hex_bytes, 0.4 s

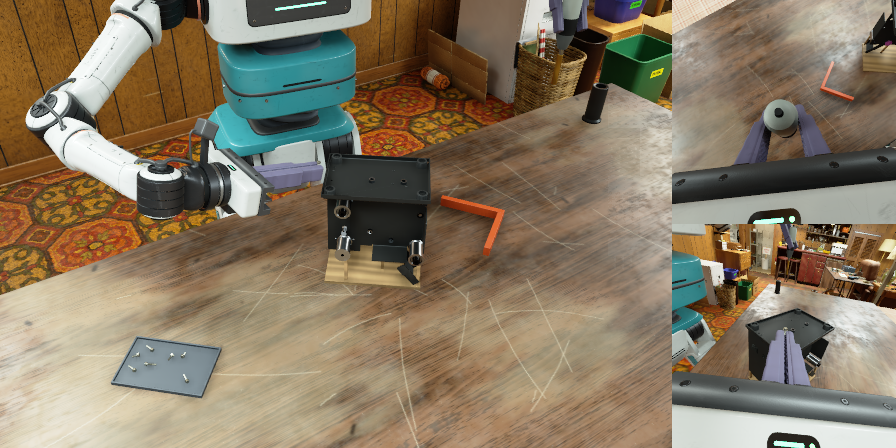R -41 558 831, 77 26 58, 60 0 -80, 2. L 457 462 1197, 8 82 -57, -99 1 -13, 37. Base. Camera 798, 0 63 78, 100 1 0

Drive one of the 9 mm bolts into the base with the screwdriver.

8407FB82C7F782F818FFBAEEB528B88347E7798CA6800800800
